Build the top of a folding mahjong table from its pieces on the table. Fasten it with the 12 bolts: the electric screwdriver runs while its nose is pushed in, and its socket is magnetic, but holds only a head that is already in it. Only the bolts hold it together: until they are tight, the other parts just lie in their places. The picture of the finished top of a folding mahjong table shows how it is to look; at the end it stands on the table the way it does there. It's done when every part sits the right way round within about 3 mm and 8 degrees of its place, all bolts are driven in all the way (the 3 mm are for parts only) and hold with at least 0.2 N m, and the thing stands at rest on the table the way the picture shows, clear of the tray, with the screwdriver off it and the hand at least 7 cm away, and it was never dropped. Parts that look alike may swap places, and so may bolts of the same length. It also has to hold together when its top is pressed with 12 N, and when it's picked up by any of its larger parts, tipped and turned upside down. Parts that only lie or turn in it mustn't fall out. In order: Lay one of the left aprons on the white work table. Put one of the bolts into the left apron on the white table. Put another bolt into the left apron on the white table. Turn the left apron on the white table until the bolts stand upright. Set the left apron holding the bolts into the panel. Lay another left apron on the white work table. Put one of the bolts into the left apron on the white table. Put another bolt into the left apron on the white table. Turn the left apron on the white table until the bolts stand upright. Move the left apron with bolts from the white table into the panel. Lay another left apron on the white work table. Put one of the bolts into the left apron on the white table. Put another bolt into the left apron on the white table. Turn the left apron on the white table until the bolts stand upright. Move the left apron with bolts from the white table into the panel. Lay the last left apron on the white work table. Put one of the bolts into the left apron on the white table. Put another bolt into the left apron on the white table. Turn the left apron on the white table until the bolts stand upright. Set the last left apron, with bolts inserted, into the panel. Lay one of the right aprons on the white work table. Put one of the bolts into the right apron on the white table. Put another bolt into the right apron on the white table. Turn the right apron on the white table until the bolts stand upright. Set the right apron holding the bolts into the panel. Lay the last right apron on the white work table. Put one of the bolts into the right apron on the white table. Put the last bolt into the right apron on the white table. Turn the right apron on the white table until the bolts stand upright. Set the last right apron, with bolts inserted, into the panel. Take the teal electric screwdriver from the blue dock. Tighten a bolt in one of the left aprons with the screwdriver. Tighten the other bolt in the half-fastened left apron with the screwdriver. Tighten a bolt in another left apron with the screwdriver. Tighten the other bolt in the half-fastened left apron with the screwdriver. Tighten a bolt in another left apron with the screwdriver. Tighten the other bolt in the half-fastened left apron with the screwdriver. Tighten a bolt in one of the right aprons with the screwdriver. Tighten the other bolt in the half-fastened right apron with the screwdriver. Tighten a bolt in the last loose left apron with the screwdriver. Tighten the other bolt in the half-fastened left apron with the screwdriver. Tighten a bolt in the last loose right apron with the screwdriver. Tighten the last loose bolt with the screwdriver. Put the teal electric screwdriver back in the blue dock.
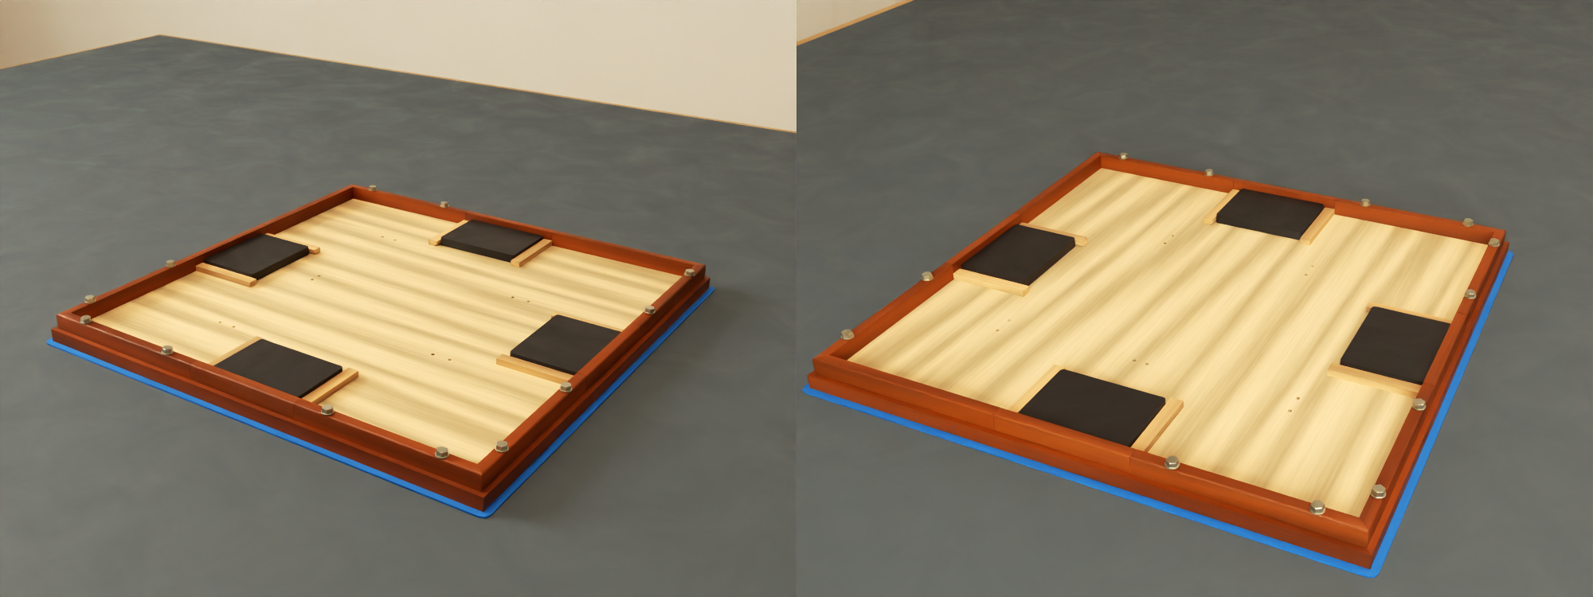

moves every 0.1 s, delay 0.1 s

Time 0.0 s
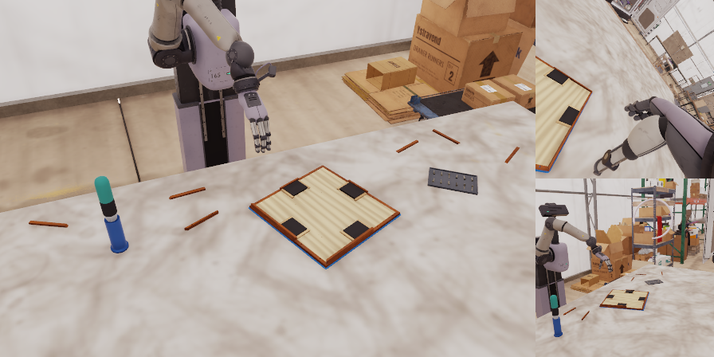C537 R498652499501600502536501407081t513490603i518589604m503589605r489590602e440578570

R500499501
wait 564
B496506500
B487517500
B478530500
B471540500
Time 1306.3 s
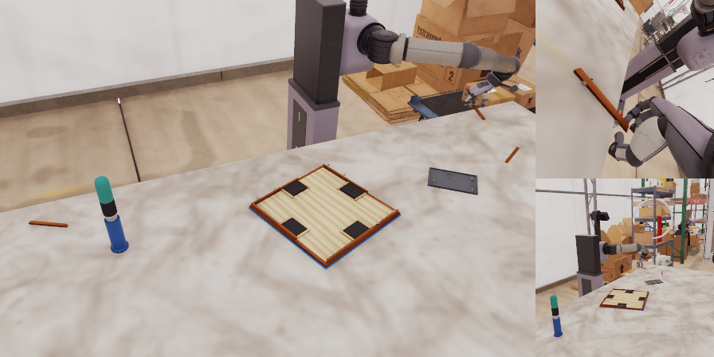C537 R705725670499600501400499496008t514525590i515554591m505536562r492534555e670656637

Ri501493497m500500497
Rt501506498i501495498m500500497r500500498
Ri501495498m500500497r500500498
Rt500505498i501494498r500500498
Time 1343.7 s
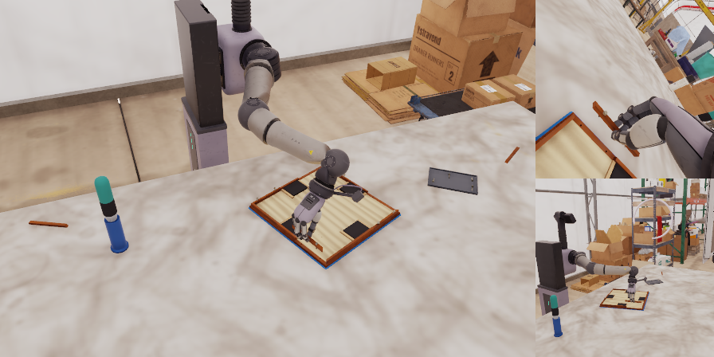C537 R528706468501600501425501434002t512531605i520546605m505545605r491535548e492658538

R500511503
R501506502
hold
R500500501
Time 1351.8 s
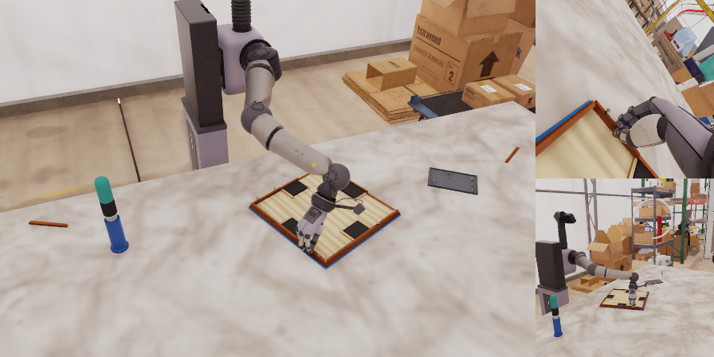C537 R531717468501600501428501431000t513535604i519545605m505544604r491535548e494661538

hold
Rt500503499m500498499
Rt500501500i500499500m500499500
Rt500499500i500501500m500501500
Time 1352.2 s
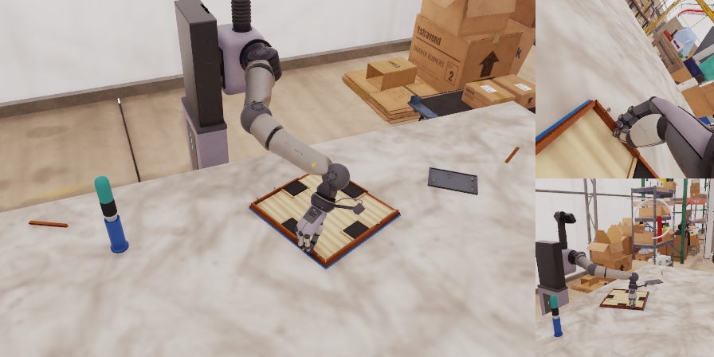C537 R531717468501600501428501431000t513535604i519545605m505544604r491535548e494661538

Rt500497500i500503500m500503500
Ri500503500m500503500
hold
Rt500498500m500502500r500499503
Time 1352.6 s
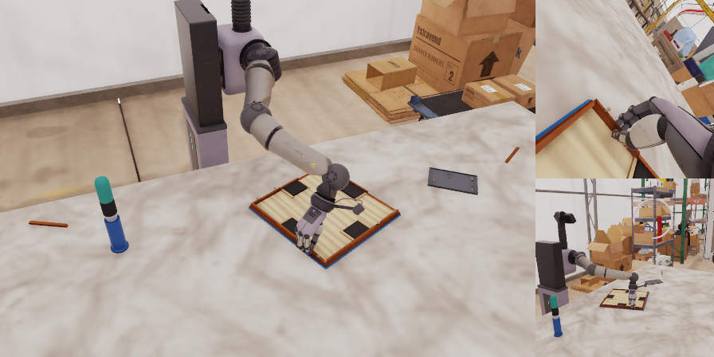C537 R531717468501600501428501431002t513532604i519547605m505547605r491535548e494661538

Rt500498500i500501500m500502500r500499505
Rt500498500
Rr501499504
hold
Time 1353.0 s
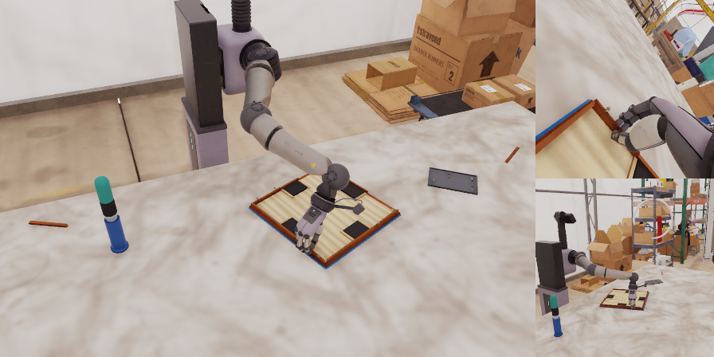C537 R531717468501600501428501431006t513530604i519549605m505549605r491534553e494661538

Rr500500502
hold
Rr500500501
hold
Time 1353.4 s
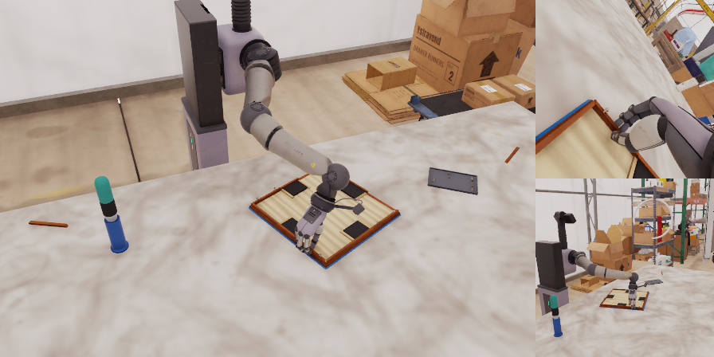C537 R531717468501600501428501431006t513530604i519549605m505549605r491534555e494661538

hold
Ri500501501
hold
hold
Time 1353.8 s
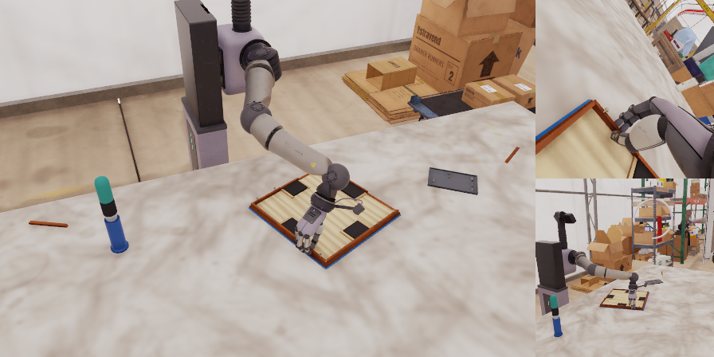C537 R531717468501600501428501431007t513530604i519550606m505549605r492534555e494661538

hold
hold
hold
hold
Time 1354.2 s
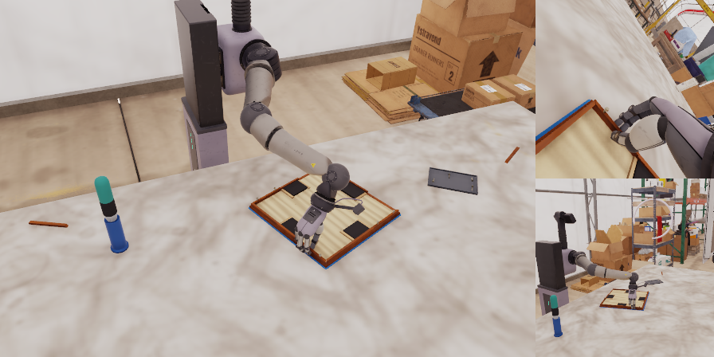C537 R531717468501600501428501431007t513530604i519550606m505549605r492534555e494661538

hold
hold
hold
hold
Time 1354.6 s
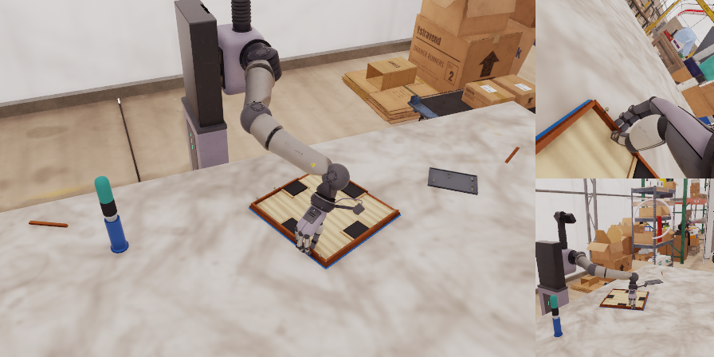C537 R531717468501600501428501431007t513530604i519550606m505549605r492534555e494661538

hold
hold
hold
hold
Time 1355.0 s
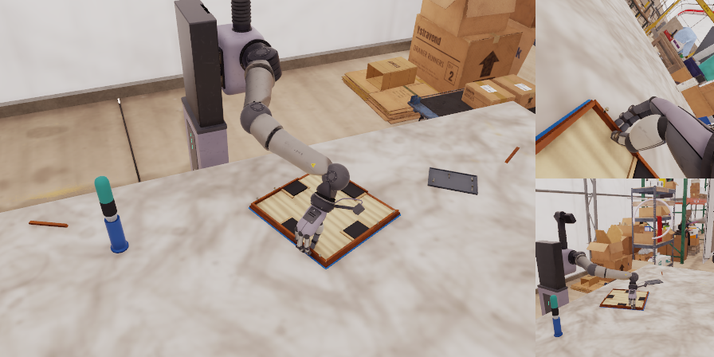C537 R531717468501600501428501431007t513530604i519550606m505549605r492534555e494661538

hold
hold
hold
hold
hold
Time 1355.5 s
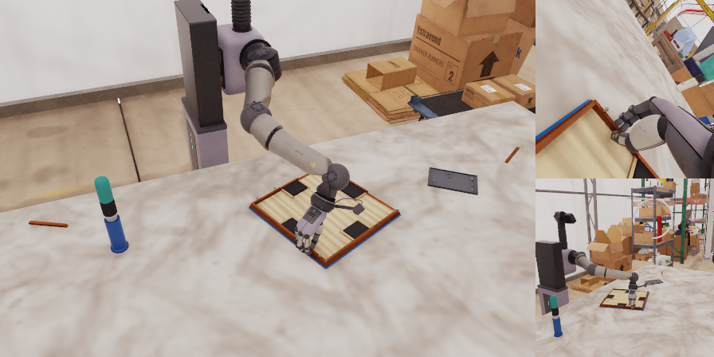C537 R531717468501600501428501431007t513530604i519550606m505549605r492534555e494661538

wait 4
Rt500498501i500501500m500502501
hold
Rt500499500
Rt500495500i500504500m500505500
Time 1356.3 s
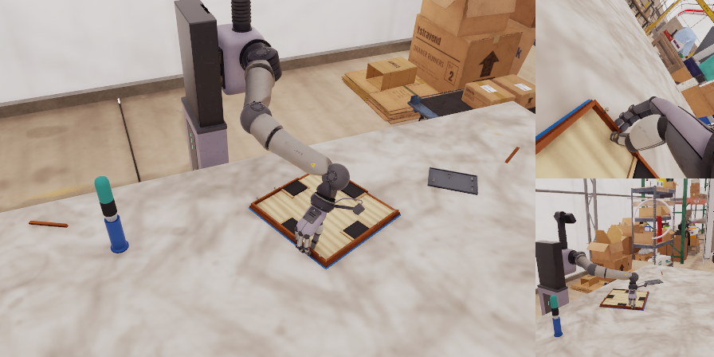C537 R531717468501600501428501431010t513528605i519550606m505550606r492534555e494661538

hold
hold
Rt500499500m500501500
hold
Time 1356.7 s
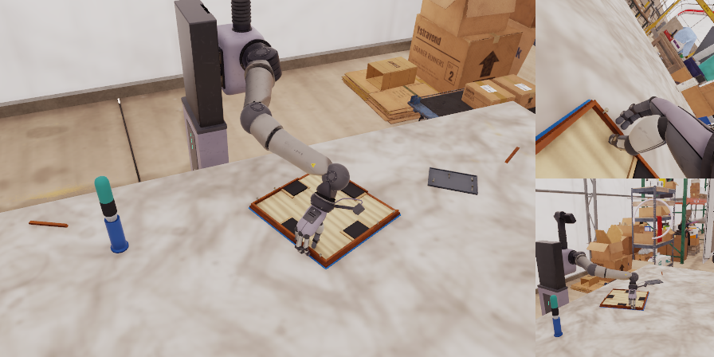C537 R531717468501600501428501431018t513524605i519554606m505555605r492534555e494661538

hold
R500496501
R500493501
R500488501e499500500
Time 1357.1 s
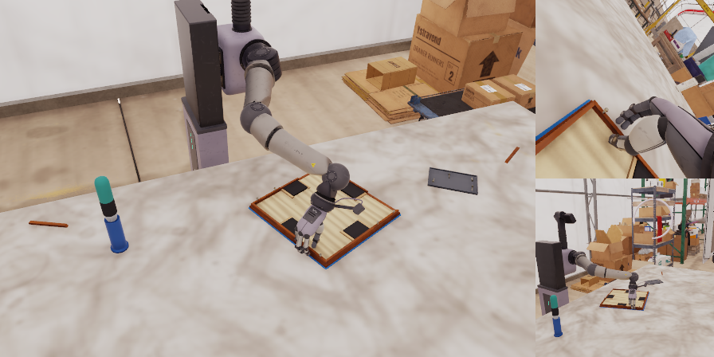C537 R531716468501600501428501431018t513524605i519554606m505555605r492534555e494661538

R500482502
R501479502
R501478501
R501483501
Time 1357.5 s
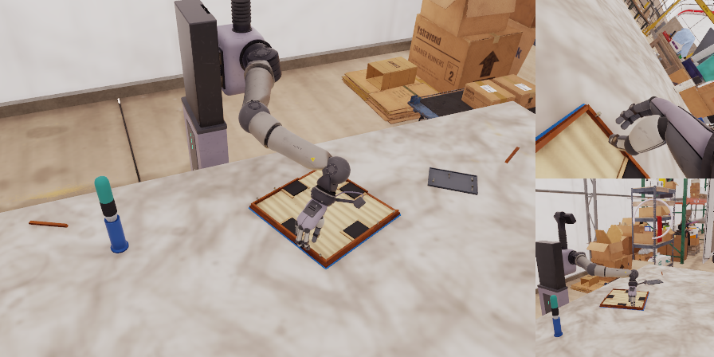C537 R531711468501600501428501431018t513524605i519554606m505555605r492534555e493660538

R501488501
R500493502
hold
R500498501
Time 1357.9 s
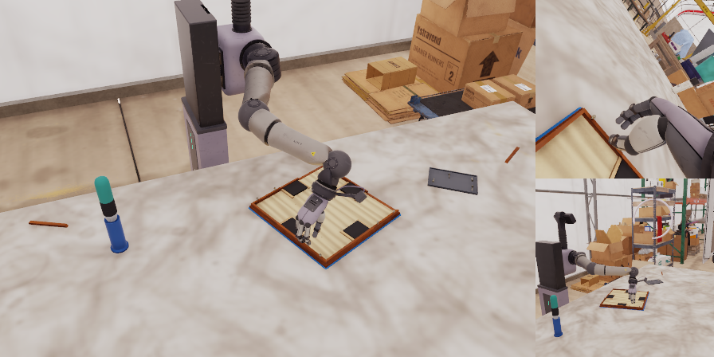C537 R531707468501600501428501431018t513524605i519554606m505555605r492534555e492658538

hold
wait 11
Rt500497500i500504500m500498499
Rt500488502i499514502m499489491
Rt500476501i498526501m499482476
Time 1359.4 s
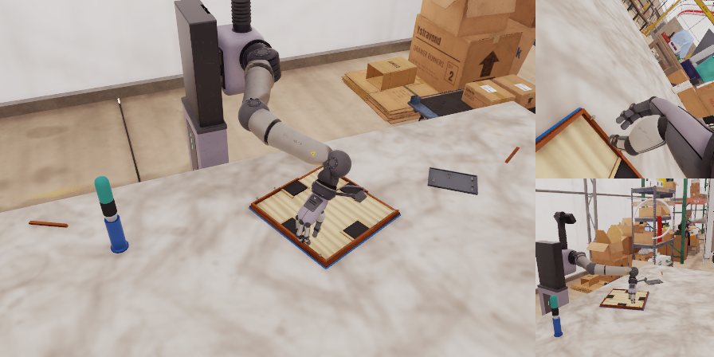C537 R531707468501600501428501431020t513523605i519557606m505553605r492534555e492658538

Rt500471499i494528498m499486468
Rt500477497i495520496m501494472
Ri496510497m501498483
hold
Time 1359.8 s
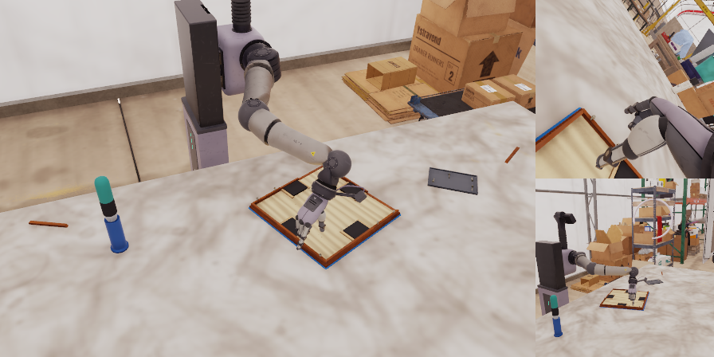C537 R531707468501600501428501431058t513492604i514588604m505537568r492534555e492658538

Rm500500495
hold
hold
R500497501
R501492502
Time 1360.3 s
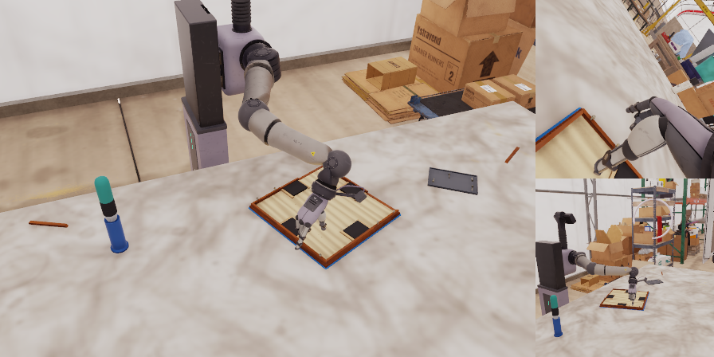C537 R531707468501600501428501431060t512490603i513589604m505537563r492534555e492658538

R502486503500498500500t500504501i499495501
R509480509500494500500t500509499i499489498
R518478517500487500500t500512495i500488495
R530484528500479500500t500513488i500487486e487499502
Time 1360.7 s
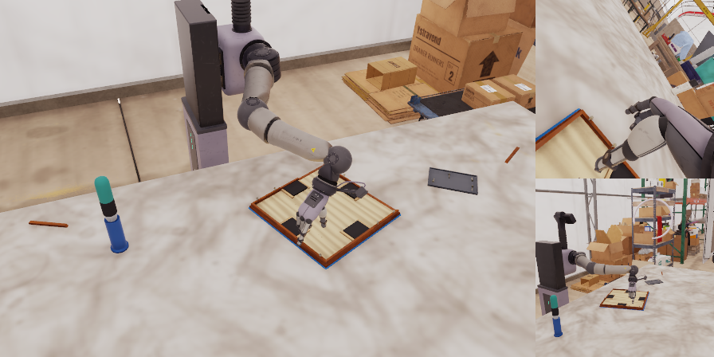C537 R532703469501600501429501429053t513494604i512583605m505537563r492534555e492657538

R538491536500472500500t500511488i500490489
R544497541500468500500t501511491i501490493
R545499542500467500500t501511496i501490498
R545499542500467500500t501509499i501489500
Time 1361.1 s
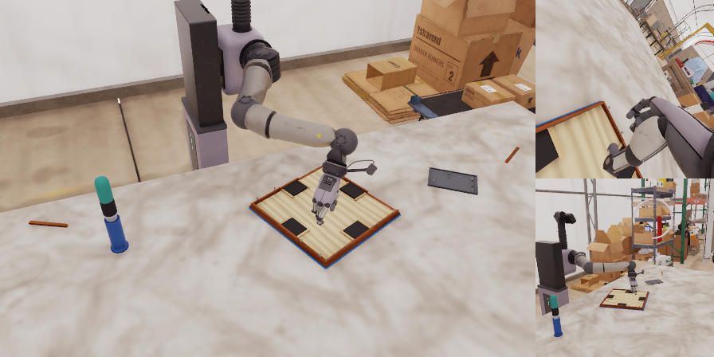C537 R545699482501600501458501409027t513512591i513565592m505537563r492534555e486656538

R545499541500467500500t501509500i501495500
R545499541500467500500i500498500e503503500
R545499542500467500500t499498499i500498499m500500499r500500499
R545499542501466500500t500499499i501495499m500500497r500500497
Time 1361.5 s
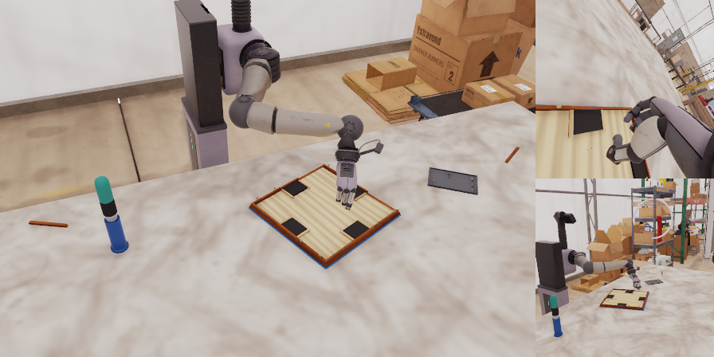C537 R558699494500600501492501400014t514521591i514558592m505537563r492534555e486656538

R545499542501466500500i501495499
R546498542501466500500t500502499i500496499m500500497r500500498
R546499542500467499500t500503499i500497499m500500497r500500498
R545499541500468499500r500500498
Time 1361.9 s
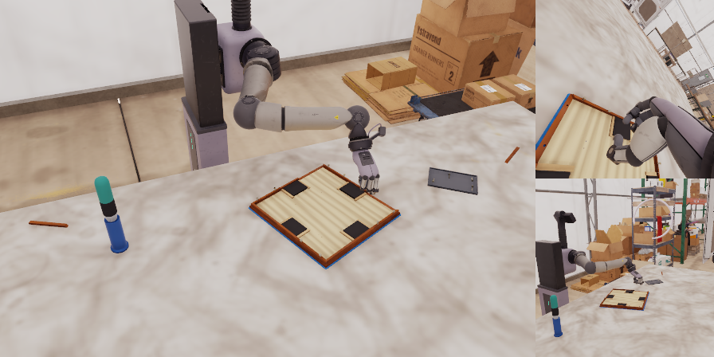C537 R574699508500600501532501405012t514520590i515553591m505537559r492534553e490656538

R542500539500469499500t500502500i499503501m500500502r500500503
R537499535500472500500t500501501m500500502r500500504
R530499529500477500500t500500501
R521499521500484500500m500500503
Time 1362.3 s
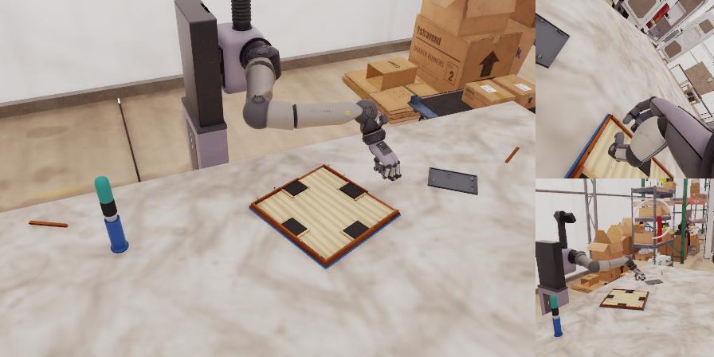C537 R588699522500600501564501424010t514523590i515554591m505536559r492533554e497656537

R513499513500490500500
R507499507
hold
hold
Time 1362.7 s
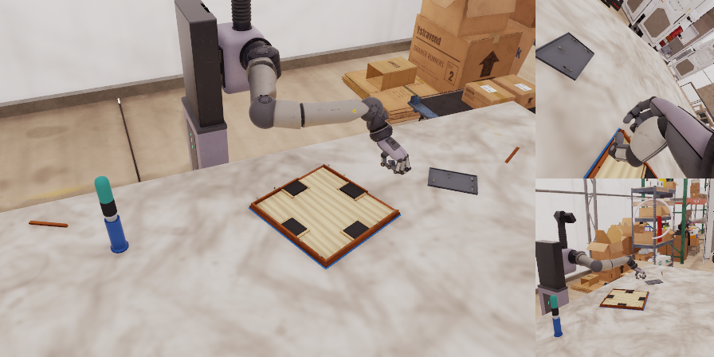C537 R594699528500600501576501435010t514523590i514556591m505536562r492534555e500655537

hold
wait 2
B503500500
B510500500
B520500500
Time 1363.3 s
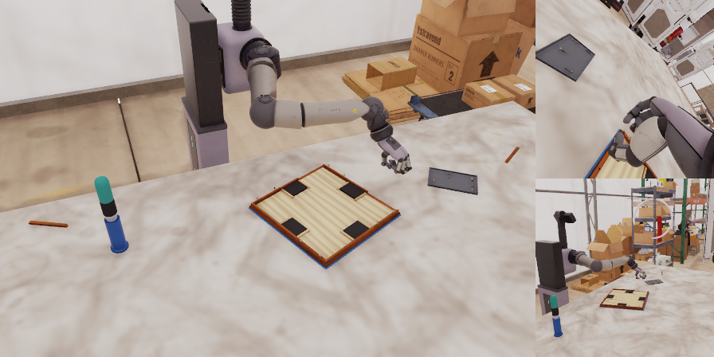C537 R595699528500600501576501434010t514523590i514556591m505536562r492534555e501655538

R502500502500499500500 B530500500
B539500500
B546500500
B553500500
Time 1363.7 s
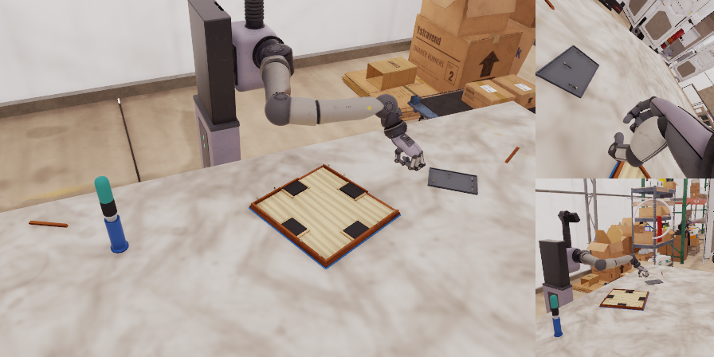C537 R607699533500600501576501435010t514523590i514556591m505536562r492534555e511656542

B559500500
B565500500
B568500501
B571500501
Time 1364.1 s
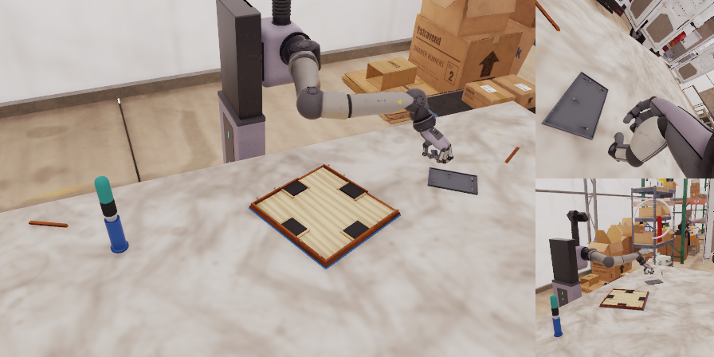C537 R631699542500600501576501435010t514523590i514556591m505536562r492534555e534656551

B572500500
B571500500
B569500500
B567500500
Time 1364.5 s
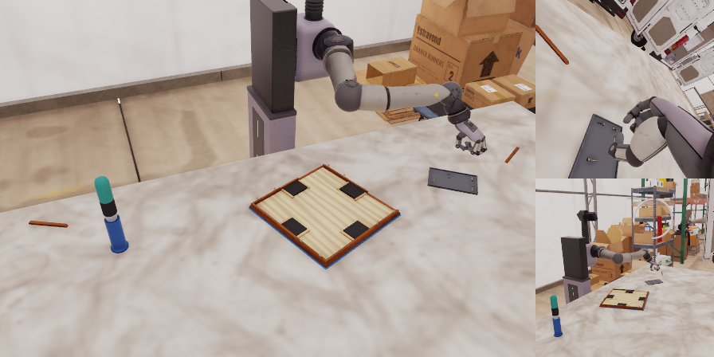C537 R659699554500600501576501435010t514523590i514556591m505536562r492534555e562656562

B563500500
B557500501
B550500501
B543500500
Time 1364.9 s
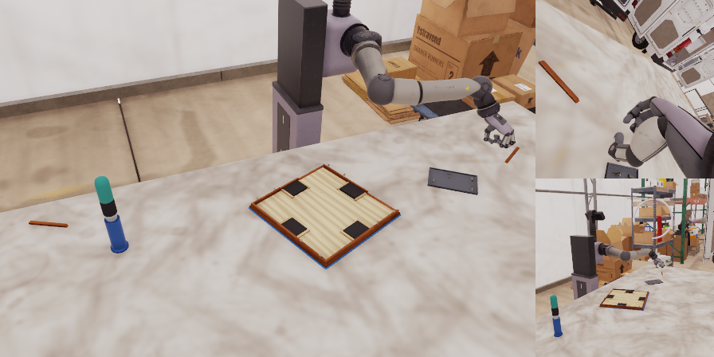C537 R684699563500600501576501435010t514523590i514556591m505536562r492534555e586656572

B534500500
B525500500
B516500500
hold
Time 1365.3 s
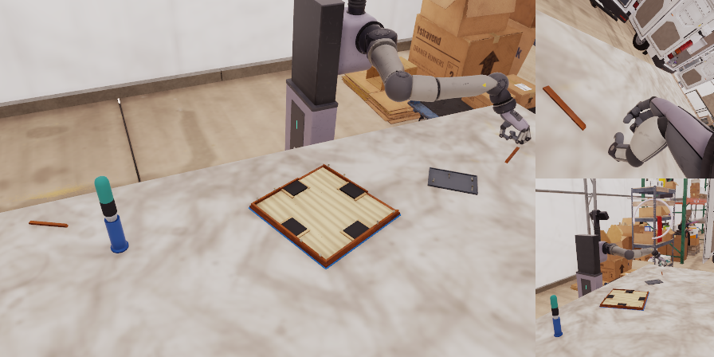C537 R697699569500600501576501435010t514523590i514556591m505536562r492534555e602656578

hold
hold
hold
hold
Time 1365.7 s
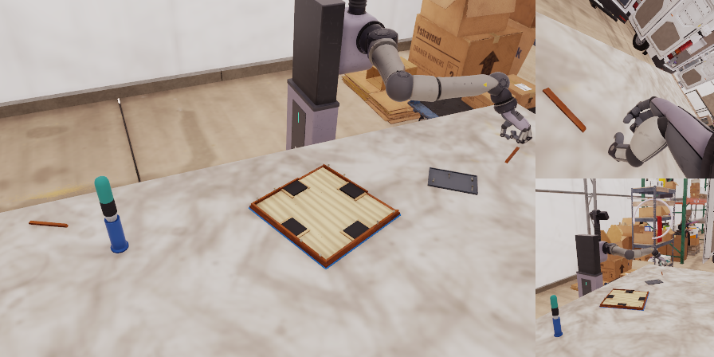C537 R696699568500600501576501435010t514523590i514556591m505536562r492534555e602656578

hold
hold
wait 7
R500503501
R501510501
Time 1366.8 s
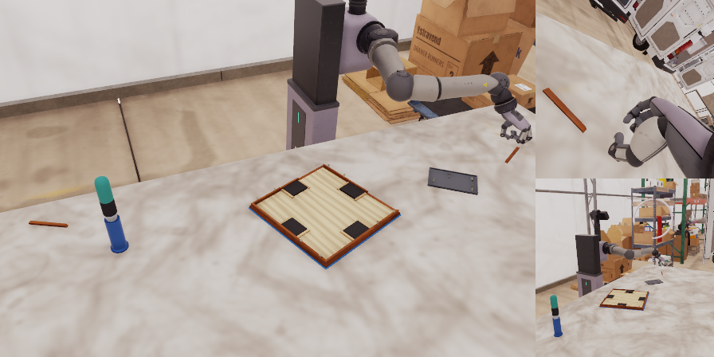C537 R696699568500600501576501435010t514523590i514556591m505536562r492534555e602656578

R502521501
R502532500
R502537500500501500500
R502536501
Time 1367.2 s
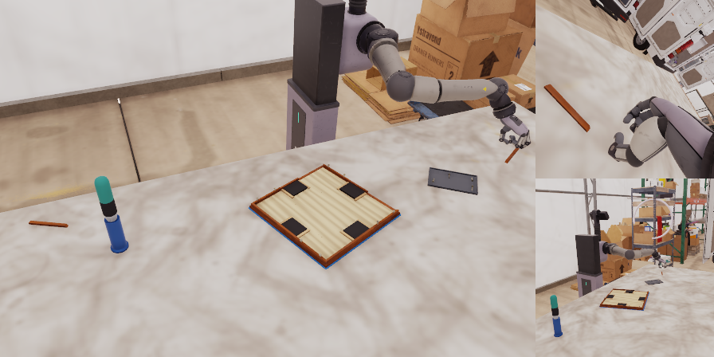C537 R697707568500600501576501435010t514523590i514556591m505536562r492534555e603656578

R502528501
R501519501
R501510501
hold
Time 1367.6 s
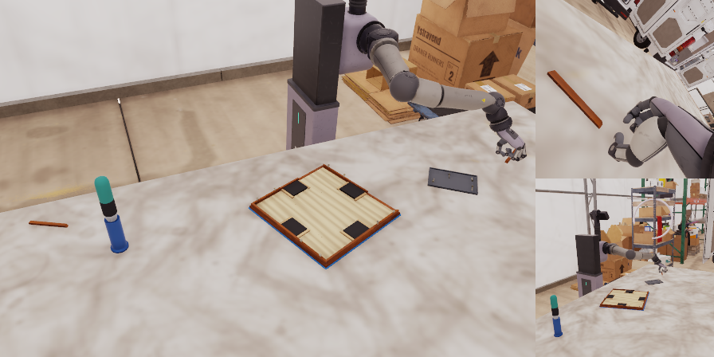C537 R697716568500600501576501434010t514523590i514556591m505536562r492534555e605656578

hold
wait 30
R501500502
R504501507
R510502514
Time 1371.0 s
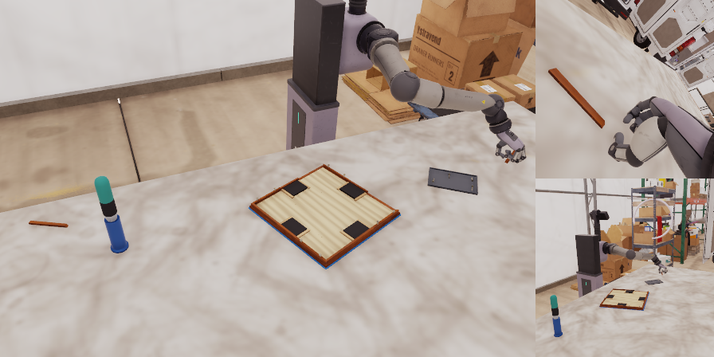C537 R698717568500600502576501434010t514523590i514556591m505536562r492534555e606656578

R518504525500499500500
R524506532
R526508536
R523508531
